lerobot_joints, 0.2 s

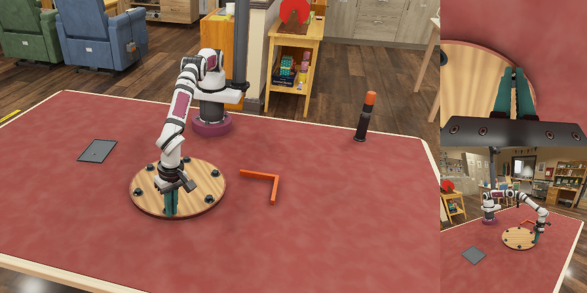R joints -6 70 45 -26 79 112, 551 44 28, -2 -7 -100, 80 -59 2, 6. Camera 1225 368 724, -81 -22 -54, -27 96 1
{"j1.pos": -6.2, "j2.pos": 70.5, "j3.pos": 44.6, "j4.pos": -26.3, "j5.pos": 78.7, "j6.pos": 112.0, "grip.pos": 8}

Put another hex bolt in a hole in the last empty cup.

{"j1.pos": -6.2, "j2.pos": 70.6, "j3.pos": 44.6, "j4.pos": -26.2, "j5.pos": 78.6, "j6.pos": 112.1, "grip.pos": 26}
